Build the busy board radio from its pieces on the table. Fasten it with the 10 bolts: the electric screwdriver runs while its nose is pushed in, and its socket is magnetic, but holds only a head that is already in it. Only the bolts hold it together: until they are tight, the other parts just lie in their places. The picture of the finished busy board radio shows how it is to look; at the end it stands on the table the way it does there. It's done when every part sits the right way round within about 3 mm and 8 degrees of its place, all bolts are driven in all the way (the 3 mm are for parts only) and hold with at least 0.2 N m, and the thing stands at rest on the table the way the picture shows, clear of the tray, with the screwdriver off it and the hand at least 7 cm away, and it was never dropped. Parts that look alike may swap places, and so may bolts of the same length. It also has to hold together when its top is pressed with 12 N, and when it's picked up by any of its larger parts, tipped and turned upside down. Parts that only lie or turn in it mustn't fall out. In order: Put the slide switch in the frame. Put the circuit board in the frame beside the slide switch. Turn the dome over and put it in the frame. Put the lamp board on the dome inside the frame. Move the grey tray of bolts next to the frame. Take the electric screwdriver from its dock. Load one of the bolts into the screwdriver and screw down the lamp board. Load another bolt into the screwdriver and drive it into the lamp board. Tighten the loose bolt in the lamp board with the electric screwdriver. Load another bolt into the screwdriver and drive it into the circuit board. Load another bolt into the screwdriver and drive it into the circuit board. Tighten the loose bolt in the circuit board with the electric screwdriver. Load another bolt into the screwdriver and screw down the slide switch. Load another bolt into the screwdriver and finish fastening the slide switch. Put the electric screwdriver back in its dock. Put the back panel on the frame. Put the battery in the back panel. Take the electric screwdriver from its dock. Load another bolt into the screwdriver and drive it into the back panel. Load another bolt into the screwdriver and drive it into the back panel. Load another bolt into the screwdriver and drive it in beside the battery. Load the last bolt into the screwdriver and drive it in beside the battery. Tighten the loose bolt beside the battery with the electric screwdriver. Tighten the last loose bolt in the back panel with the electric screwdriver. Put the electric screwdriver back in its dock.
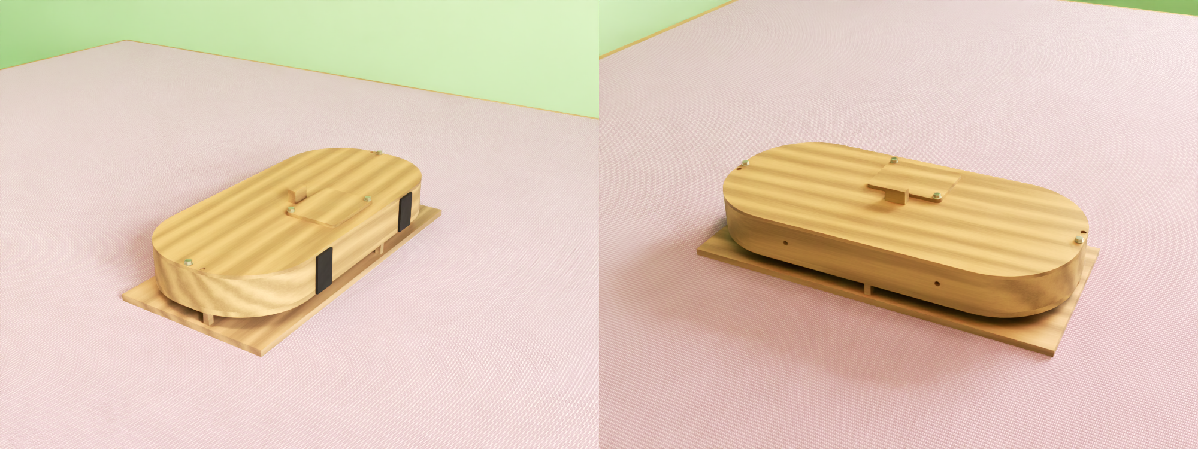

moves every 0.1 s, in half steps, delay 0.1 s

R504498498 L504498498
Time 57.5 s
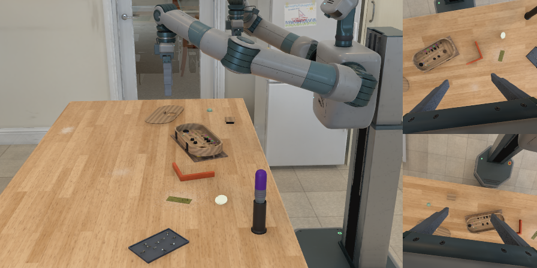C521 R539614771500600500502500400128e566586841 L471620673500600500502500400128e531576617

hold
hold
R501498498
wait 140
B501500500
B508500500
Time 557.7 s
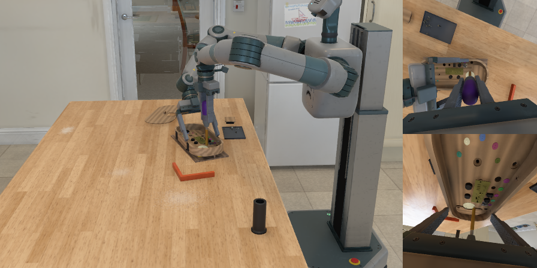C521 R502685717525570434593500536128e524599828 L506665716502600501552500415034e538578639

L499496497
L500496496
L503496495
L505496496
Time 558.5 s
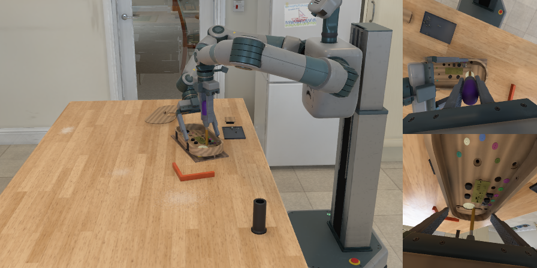C521 R502685717525570434593500536128e524599828 L506665715502600502552500415034e539579637

L502496508
L497496505
L496496502
L499496497
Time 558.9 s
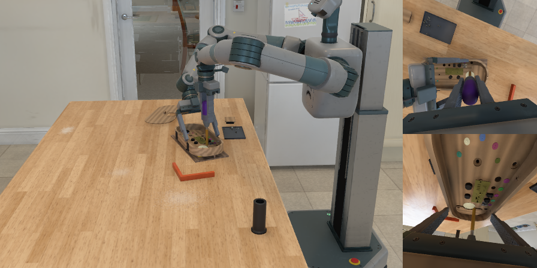C521 R502685717525570434593500536128e524599828 L506665716502600501552500415034e538578639

L503496495
hold
hold
hold
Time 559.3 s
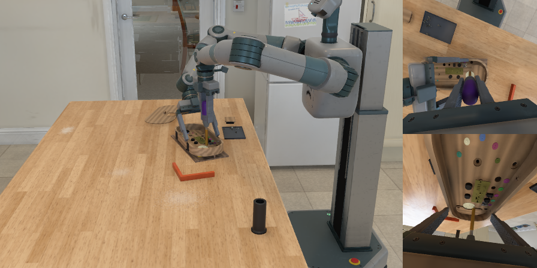C521 R502685717525570434593500536128e524599828 L506665715502600502552500415034e538579638

hold
hold
hold
hold
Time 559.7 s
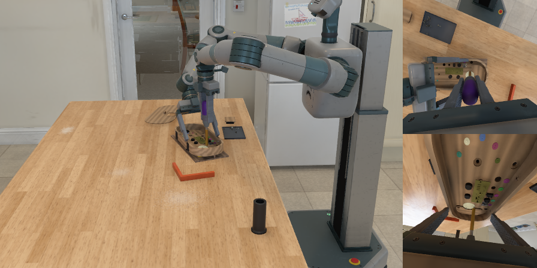C521 R502685717525570434593500536128e524599828 L506665715502600502552500415034e538579638

hold
hold
hold
L502498501
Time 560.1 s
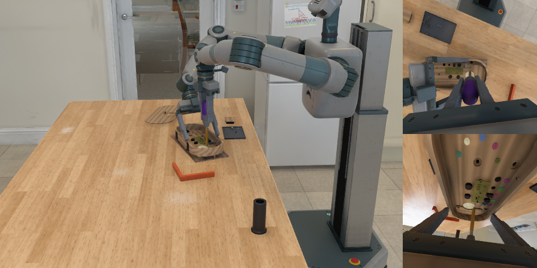C521 R502685717525570434593500536128e524599828 L506665715502600502552500415034e538579638

hold
L500502500
L500504500
L500504500
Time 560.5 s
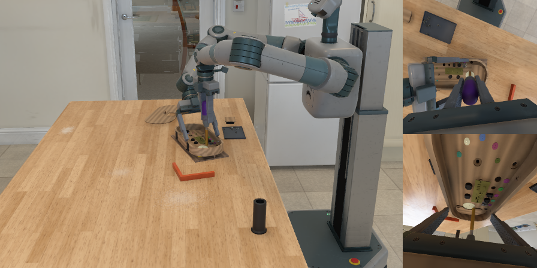C521 R502685717525570434593500536128e524599828 L506665715502600502552500415034e538579638

L502496501
hold
hold
hold
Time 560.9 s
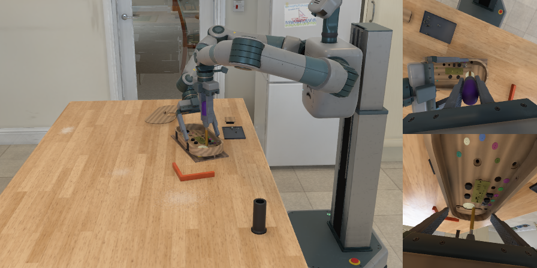C521 R502685717525570434593500536128e524599828 L506666715502600502552500415034e538579638

hold
hold
hold
hold
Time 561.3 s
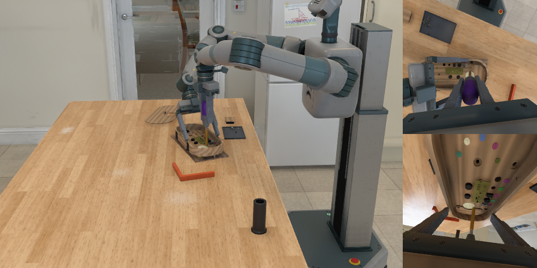C521 R502685717525570434593500536128e524599828 L506666715502600502552500415034e538579638

hold
hold
hold
hold
